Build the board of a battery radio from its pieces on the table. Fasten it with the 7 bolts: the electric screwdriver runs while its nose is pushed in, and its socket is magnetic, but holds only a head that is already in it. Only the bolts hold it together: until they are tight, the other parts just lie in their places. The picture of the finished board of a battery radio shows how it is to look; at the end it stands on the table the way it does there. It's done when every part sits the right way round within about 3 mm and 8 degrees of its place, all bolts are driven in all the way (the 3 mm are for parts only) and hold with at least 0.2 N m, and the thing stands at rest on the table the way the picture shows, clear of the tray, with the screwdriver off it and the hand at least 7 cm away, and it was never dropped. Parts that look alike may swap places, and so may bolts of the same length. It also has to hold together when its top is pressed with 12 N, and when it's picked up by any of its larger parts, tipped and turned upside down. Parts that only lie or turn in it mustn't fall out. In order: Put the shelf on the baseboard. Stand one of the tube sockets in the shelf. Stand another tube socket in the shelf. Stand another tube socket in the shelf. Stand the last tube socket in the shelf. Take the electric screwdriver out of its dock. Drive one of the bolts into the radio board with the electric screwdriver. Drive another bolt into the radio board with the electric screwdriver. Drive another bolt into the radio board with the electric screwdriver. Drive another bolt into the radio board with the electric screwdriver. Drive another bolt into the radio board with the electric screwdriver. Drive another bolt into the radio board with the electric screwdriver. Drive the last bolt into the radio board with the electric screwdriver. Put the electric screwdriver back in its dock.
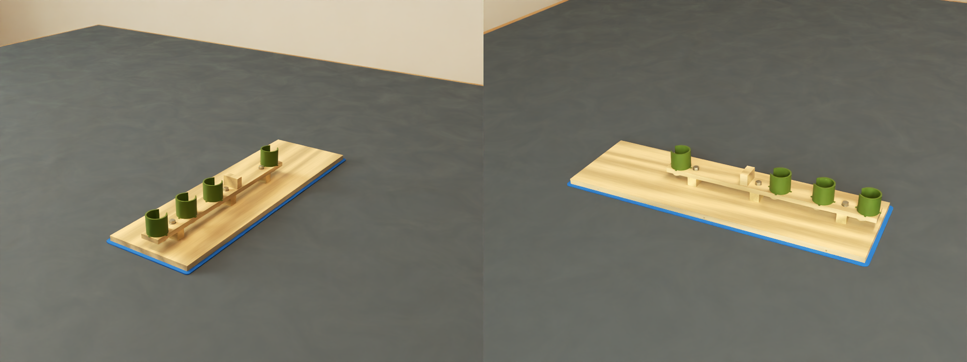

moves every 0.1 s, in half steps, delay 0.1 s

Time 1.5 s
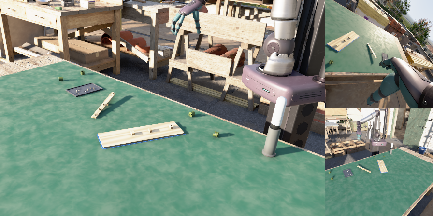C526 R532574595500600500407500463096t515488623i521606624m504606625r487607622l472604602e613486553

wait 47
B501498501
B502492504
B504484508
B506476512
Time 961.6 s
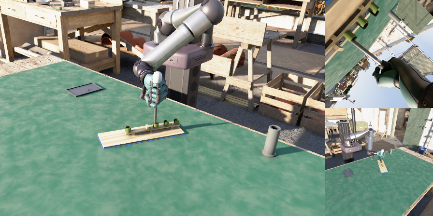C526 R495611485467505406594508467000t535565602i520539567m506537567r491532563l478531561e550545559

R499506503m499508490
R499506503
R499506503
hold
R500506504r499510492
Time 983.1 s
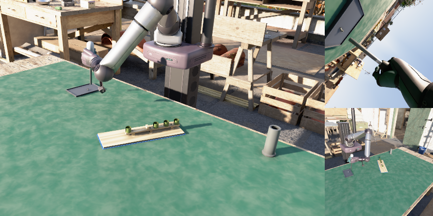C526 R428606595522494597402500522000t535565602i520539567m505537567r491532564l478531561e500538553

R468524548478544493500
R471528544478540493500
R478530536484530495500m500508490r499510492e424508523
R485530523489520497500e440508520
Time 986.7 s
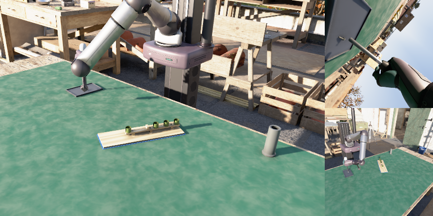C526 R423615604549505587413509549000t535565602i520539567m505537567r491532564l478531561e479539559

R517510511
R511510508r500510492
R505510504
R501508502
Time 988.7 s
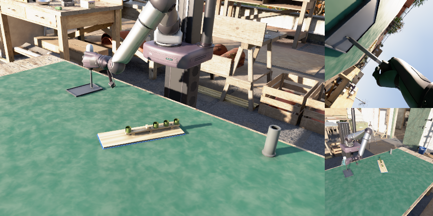C526 R418617613478506597403508478000t535565602i520539567m506537567r491532564l478531561e503536554

R495500496500450500500
R496500493500450500500
R497500490500450500500
R499500489500450500500r499510492
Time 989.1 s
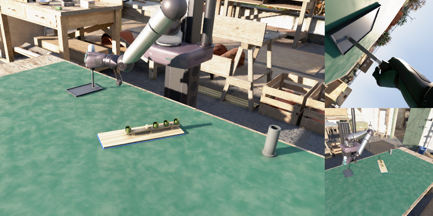C526 R416617611453505588412507453000t535565602i520539567m505537567r491532564l478531561e513541551

R498498488499450498500l501508487
R497498486499450498500
R497498486499450498500
R499500485499450498500
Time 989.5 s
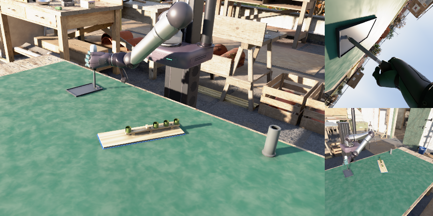C526 R415617608431504573428508431000t535565602i520539567m505537567r491532563l478531561e519548549

R501502484499450498500
R503502485499452498500r500511492
R506502490
R509502495497480499500m500509490l501509488
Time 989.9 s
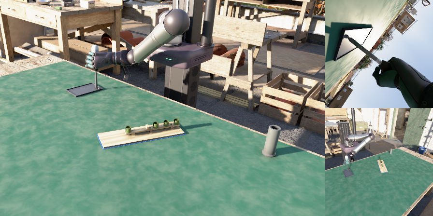C526 R415617605415504553448508415000t535565602i520539567m505537567r491532563l478531561e517555547

R511500499
R510500502
R508500503
R506500503r499510492
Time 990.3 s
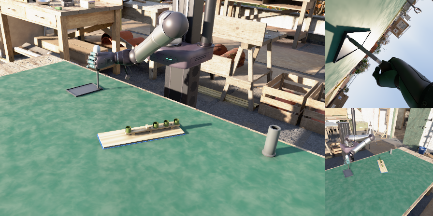C526 R416617604412505548453507412000t535565602i520539567m505538567r491532563l478531561e516557547

hold
R504498503
R501494502r498510492
R496492502502502495500
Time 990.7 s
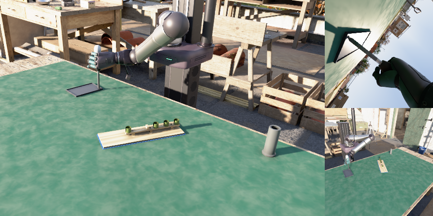C526 R417617604412505548453507412000t535565602i520539567m505538567r491532563l478531561e516557547

R486496498505508484500
R473502496508512471500i501508490
R464508492510516463500
R460510492511518460500m501508490
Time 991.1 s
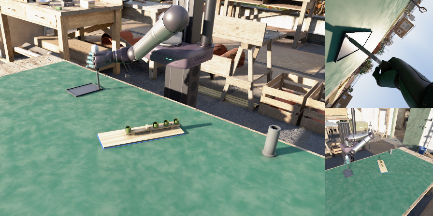C526 R414617604415510551450514414000t535565602i520539567m505538567r491532563l478531561e516552548

R460512492510520459500
R461512493512520458500
R463516494511520456500l500509489
R464518496511518456500m500508490r499511492
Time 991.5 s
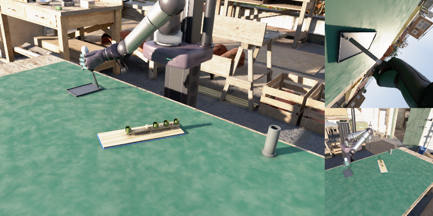C526 R409620603424524561446531421000t535565602i520539567m506538567r491532563l478531561e512537553

R467520497509518457500
R468522499510518459500
R468524499510520459500
R470524499512520458500
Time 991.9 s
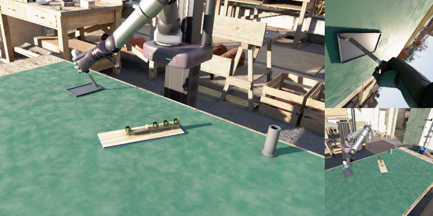C526 R404624602438535570447547429000t535565602i520539567m506538567r491532564l478531561e505528557

R471526501512520458500m499508490
R473528505509520457500
R477532507509518457500
R480534510509520457500m500508489
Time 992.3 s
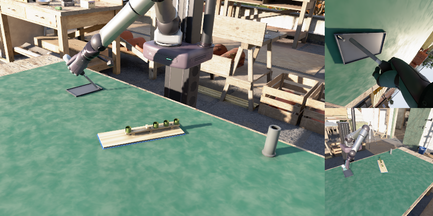C526 R400629603454542578452563439000t535565602i520539567m505538568r491532564l478531561e496527560

R483534511510518459500l500508487
R486536512510520459500
R489536513510520459500r499510491
R490532512509518461500
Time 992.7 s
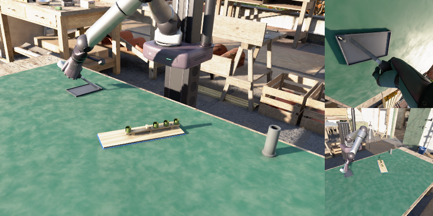C526 R398635605472545585462576447000t535565602i520539567m505538568r491532564l478531561e484528562

R494522510506512472500l501508487
hold
hold
hold
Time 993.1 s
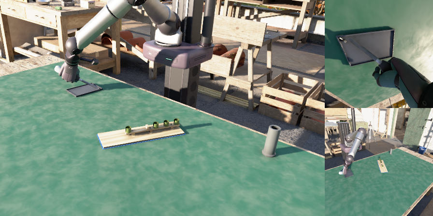C526 R397639606484545588470583453000t535565602i520539567m505538567r491532564l478531561e475532564

hold
hold
hold
hold
Rm500508488
hold
hold
Ri501508491
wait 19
Rl501509487
hold
hold
R501500502496498500500
R498506505488492502500
R496510509478486505500
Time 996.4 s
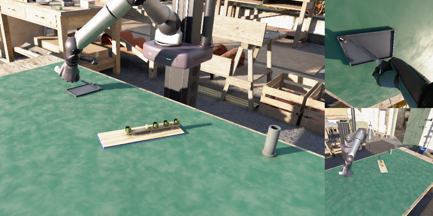C526 R397639606485545588471583452000t535565602i520539567m505538567r491532564l478531561e474532565

R496514513471482506500i501508492
R497514511465480507500r499510491l501508486
R499514507463480506500
R500510500463482508500
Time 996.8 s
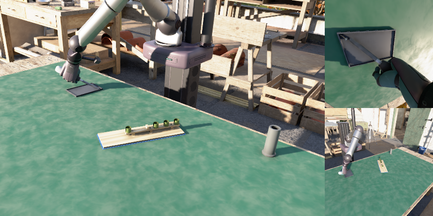C526 R396642607477555580473576441000t535565602i520539567m505538567r491532564l478531561e470525572

R504504498473486505500
R506502499
R509500500493498504500
R510500502497502504500
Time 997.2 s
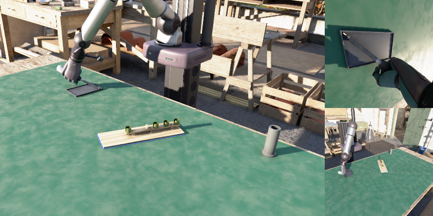C526 R396643607469566569477565428000t535565602i520539567m505537567r491532563l478531561e463516586

R509498504499504503500
R511500508505508502500
R510498511517512498500
R508498512531518495500l501509487e553570389
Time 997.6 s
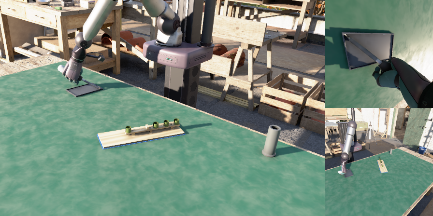C526 R397643607470566569476565428000t535565602i520539567m505537567r491532563l478531561e464516586

R506494512540520495500
R506492511546522494500
R507486510548522498500
R507484510549522499500
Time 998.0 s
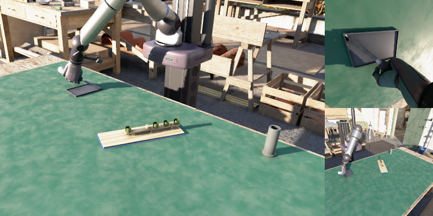C526 R399643609481555582473577442000t535565602i520539567m505537567r491532563l478531561e470526571

R508482507551522503500
R508480507549522504500
R509480504549522504500m500509490
R509480504549522504500
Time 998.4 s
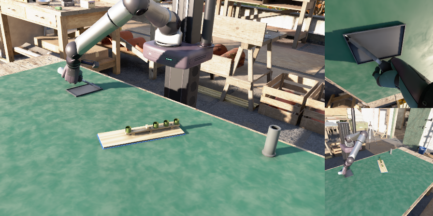C526 R401640611492532594469589467000t535565602i520539567m505537566r491532563l478531561e477542558

R508480503549520504500m500509491
R508480503549520504500
R509480500549520504500
R509482500549522504500
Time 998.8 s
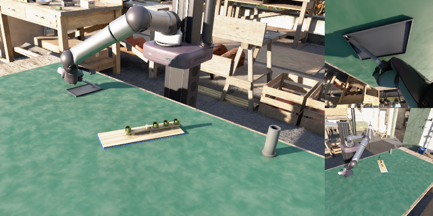C526 R402636611503508600467594494000t535565602i520539567m506537566r491532563l478531561e480556553

R510482497549522504500l500508487
R510482497549522504500
R510482497548522502500
R511482494548522502500m500509492
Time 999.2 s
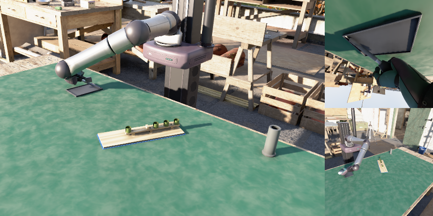C526 R404632611514482597468592521000t535565602i520539567m506537566r491532563l478531561e478570552

R511484494548522502500i500508492r499510492
R510484493548522502500
R509486491548522502500
R509488491544520502500
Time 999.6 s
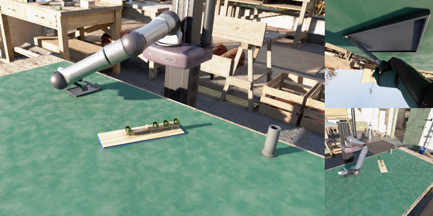C526 R406628609525459588472584547000t535565602i520539567m506537567r491532564l478531561e474581554

R506490495m500509492
R506492499e492534511
R505494502l501508487
R504494503
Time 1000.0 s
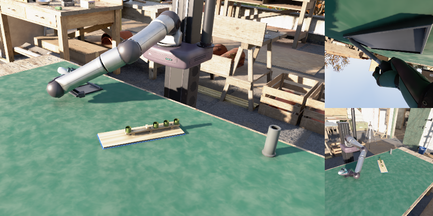C526 R407626607532444577476574563000t535565602i520539567m506537567r491532564l478531561e470589558

R504492503i501508491
R502492504
R500492504
R496492505
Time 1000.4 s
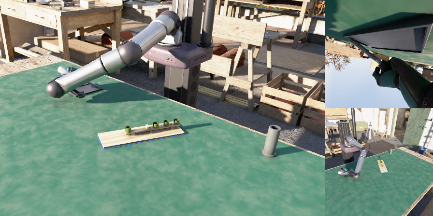C526 R407625607533443576476572565000t535565602i520539567m506537567r491532564l478531561e471591558

R492490506493496499500
R488486508487492500500
R488482511475486499500
R491482509470486499500i502508491
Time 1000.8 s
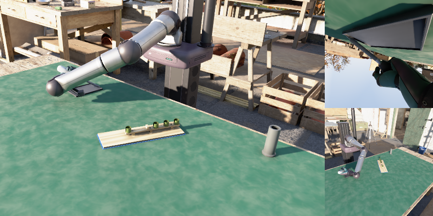C526 R406624607532445577475574563000t535565602i520539567m506537567r491532564l478531561e471589557

R495486507476488501500
Rr499510491
Rl501508486
hold
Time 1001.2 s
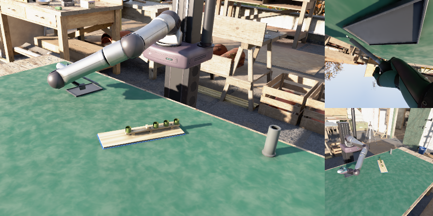C526 R405622609527455585472581552000t535565602i521539567m506537567r491532564l478531561e474582555

hold
Ri501508491
hold
Ri500508491
hold
Rm499509492
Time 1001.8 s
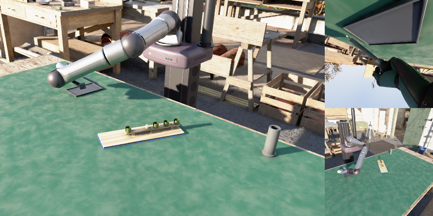C526 R405622609526456586471581551000t535565602i520539567m506537567r491532564l478531561e474581554

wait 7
Ri501508491
Rm500509492
hold
hold
hold
hold
hold
hold
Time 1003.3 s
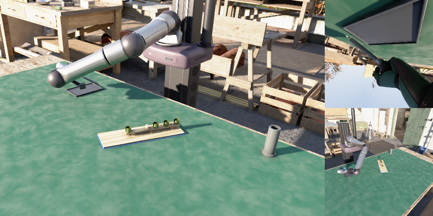C526 R405622609526456586471581551000t535565602i520539567m505537567r491532564l478531561e474581554

hold
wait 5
Rr498510491
hold
hold
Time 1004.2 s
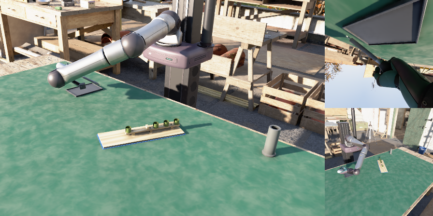C526 R405622609526456586471581551000t535565602i520539567m505537567r490532564l478531561e474581554

hold
Rr499510491
Rm500509492
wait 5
Ri502508491
hold
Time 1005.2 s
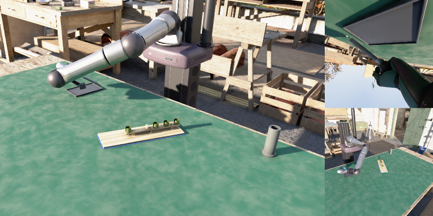C526 R405622609526456586471581551000t535565602i520539567m505537567r491532564l478531561e474581554

hold
hold
Ri501508491
hold
hold
hold
Ri500508491
Rr499510491
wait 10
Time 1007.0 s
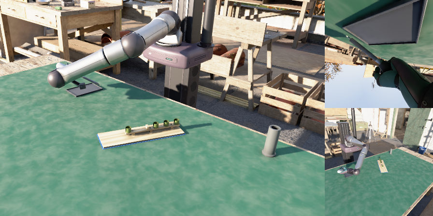C526 R405622609526456586471581551000t535565602i520539567m506537567r491532564l478531561e474581554

hold
hold
Ri501507491
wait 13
R503498496
R508496480497498499500
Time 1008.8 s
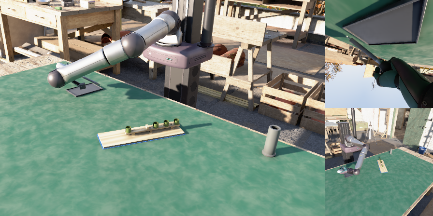C526 R405622609526456586471581551000t535565602i520539567m506537567r491532564l478531561e474581554

R514496461495492498500
R518498439487484496500
R520500422481474494500
R519502411476466492500i501508491
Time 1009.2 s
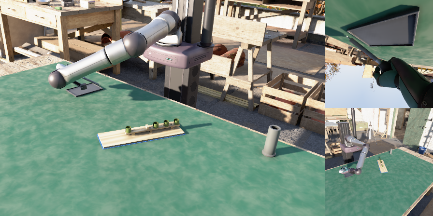C526 R406622604523457587470582548000t535565602i520539567m506537567r491532564l478531561e477580553

R519502409473460491500
R518500408471456492500
R518500408470454491500
R519502407472454490500
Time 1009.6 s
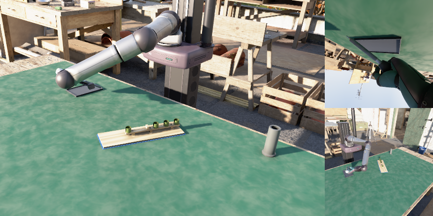C526 R408623591504468595466589531000t535565602i520539567m506537567r491532564l478531561e488572549

R522502408472454490500e580450490
R524502407472454490500
R527500408472454490500
R527498409472454490500
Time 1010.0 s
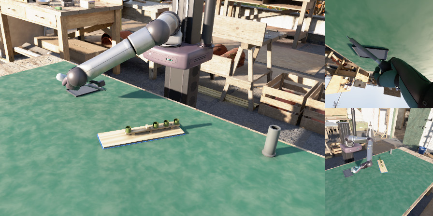C526 R410624576479482596466594510000t535565602i520539567m506537567r491532564l478531561e500564547

R527498412472454490500
R528496414472454490500
R529492413470454491500
R532488414470454491500
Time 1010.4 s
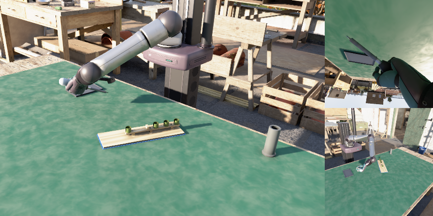C526 R413625561456497590471595489000t535565602i520539567m506537567r491532564l478531561e511555547

R532488414471454492500e554438517
R533486415473454491500
R535486415472454490500
R537484415472454490500
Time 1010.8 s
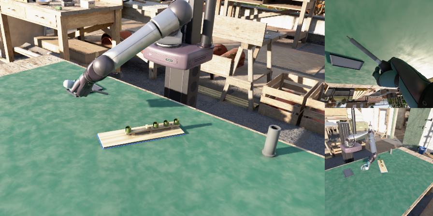C526 R417624547435511576480593470000t535565602i520539567m506537567r491532564l478531561e520546550

R539482419472454490500
R541480423470454491500
R543480426470454491500
R543482426470454491500
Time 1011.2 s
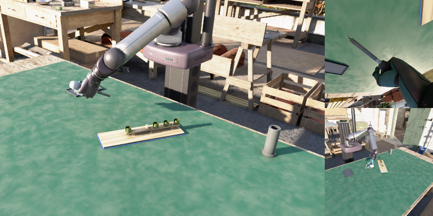C526 R422622533420524555494588454000t535565602i520539567m506537567r491532564l478531561e525535555

R544482428470456491500
R545482430469456489500
R547480431469456489500
R548476432469456489500
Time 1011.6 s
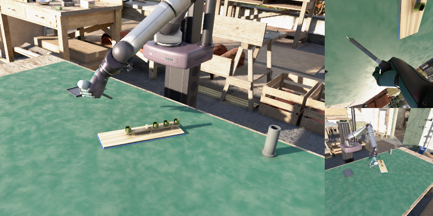C526 R428620521411534531511580441000t535565602i520539567m506537567r491532564l478531561e526525560

R551474433469456491500
R551472438469456491500
R553472441468456490500
R549470443466458491500
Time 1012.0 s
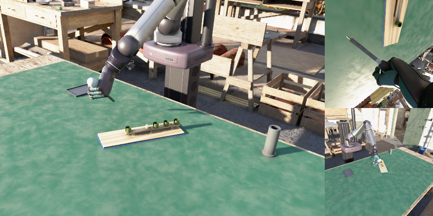C526 R436617509409541503529569434000t535565602i520539567m506537567r491532564l478531561e522515567

R550470445466458491500
R550468445467458492500
R552468448467458492500e398464551
R553468450467458492500
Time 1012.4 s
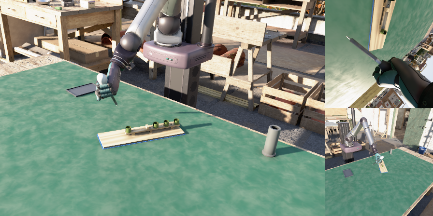C526 R443614499413543476546556432000t535565602i520539567m506537567r491532564l478531561e512507574

R552466453464458492500
R551468456464458492500
R550468458464458492500
R550470461464458492500e423510517
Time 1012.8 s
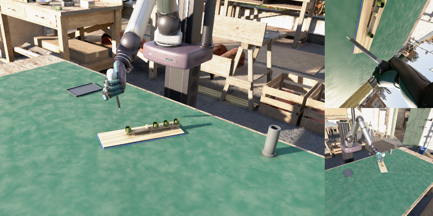C526 R452609490422539451562543435000t535565602i520539567m506537567r491532564l478531561e497504580

R547472465464458492500
R544476468464458492500
R542480472465458493500
R540482473463458494500
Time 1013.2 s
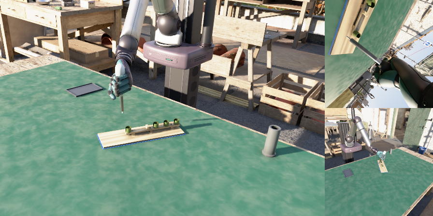C526 R460604483436529429577529443000t535565602i520539567m506537567r491532564l478531561e486506583

R538488474465460493500
R535494475467462492500
R530504480469466493500
R523520488478472496500
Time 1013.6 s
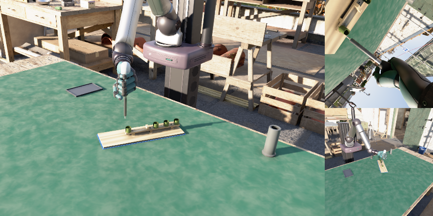C526 R466602478454516413588517456000t535565602i520539567m506537567r491532564l478531561e478511580

R515532494485480497500
R508536498
R503532501
hold
